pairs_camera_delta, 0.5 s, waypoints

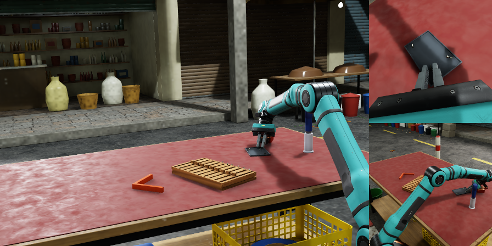R 376 114 2064, -27 82 -51, -91 -4 42, 12. Base. Camera 532, -5 -98 -19

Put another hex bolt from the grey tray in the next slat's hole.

position x=-1 y=+1 z=+0 rotation rx=+0.1 ry=+0.0 rz=+0.0 grip=-6 | base forward=+0 left=+0 turn_left=+0.0
